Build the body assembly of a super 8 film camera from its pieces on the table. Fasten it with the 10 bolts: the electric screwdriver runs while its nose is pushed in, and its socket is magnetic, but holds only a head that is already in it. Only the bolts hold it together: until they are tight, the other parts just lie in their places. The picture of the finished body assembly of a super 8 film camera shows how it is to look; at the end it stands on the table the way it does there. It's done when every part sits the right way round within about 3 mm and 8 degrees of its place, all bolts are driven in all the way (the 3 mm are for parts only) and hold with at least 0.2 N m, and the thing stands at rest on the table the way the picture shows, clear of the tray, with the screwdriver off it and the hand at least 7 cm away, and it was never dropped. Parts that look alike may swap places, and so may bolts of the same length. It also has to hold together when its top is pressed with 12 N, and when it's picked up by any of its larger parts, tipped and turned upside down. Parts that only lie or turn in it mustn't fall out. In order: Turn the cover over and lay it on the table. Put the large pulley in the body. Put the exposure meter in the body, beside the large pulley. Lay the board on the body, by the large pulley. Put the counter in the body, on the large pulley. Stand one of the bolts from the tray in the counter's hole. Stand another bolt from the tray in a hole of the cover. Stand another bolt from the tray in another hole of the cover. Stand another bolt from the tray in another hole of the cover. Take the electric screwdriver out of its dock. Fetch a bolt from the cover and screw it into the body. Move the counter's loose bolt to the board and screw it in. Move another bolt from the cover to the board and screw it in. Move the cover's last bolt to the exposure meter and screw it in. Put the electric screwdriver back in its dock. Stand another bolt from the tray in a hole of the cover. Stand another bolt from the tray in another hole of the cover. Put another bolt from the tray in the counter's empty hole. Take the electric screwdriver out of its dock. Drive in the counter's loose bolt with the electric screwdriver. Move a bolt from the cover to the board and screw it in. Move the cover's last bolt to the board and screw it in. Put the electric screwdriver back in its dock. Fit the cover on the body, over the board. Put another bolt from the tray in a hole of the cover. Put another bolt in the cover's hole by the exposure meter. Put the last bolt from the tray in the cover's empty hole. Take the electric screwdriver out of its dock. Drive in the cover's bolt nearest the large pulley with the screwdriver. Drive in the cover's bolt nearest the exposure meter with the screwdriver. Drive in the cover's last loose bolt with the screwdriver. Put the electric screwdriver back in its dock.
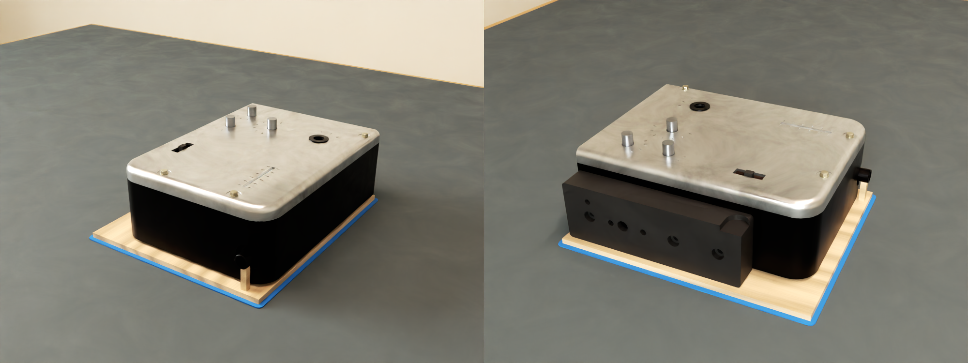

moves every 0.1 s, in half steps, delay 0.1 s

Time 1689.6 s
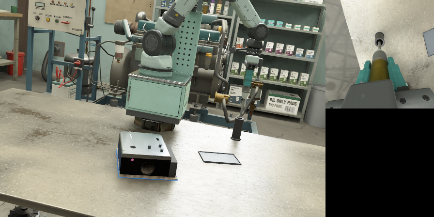C515 R605564624500600501485500401034e544453616

R497518501
R499530502
R500540500
R500550500
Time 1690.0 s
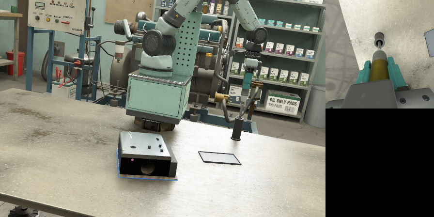C515 R605570624500600501485500401034e548455615

R499556497
R498554499
R498546499
R499534502
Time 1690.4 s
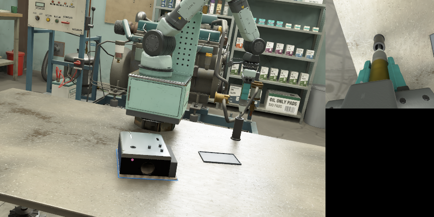C515 R605582624500600501485501401034e555461613

R502522501
R503510499
hold
hold
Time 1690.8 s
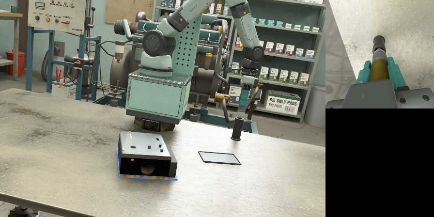C515 R605586624500600501485500401034e557462613

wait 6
R500500500
R500504500
R499508502
R499508502
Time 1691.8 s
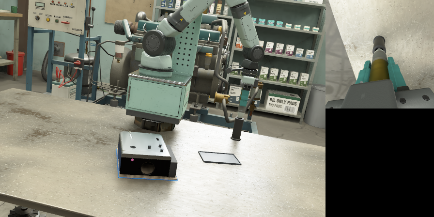C515 R605587624500600501485500401034e558463613

R499508502
R500508500
R502510501
R503508499
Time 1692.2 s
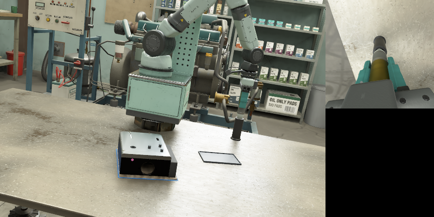C515 R605590624499600500485500401034e560464613

R502504501
R500498500500500500500
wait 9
R502500501500500500515
hold
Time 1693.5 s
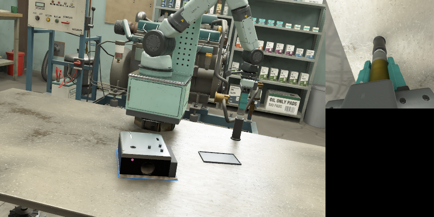C515 R605590624499600500485500401034e560464613

hold
hold
hold
hold
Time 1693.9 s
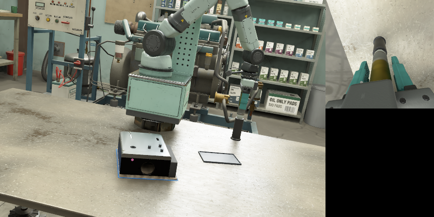C515 R605590624499600500485500401049e560464614

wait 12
R500494500
R500486500
R500470500
R500452500
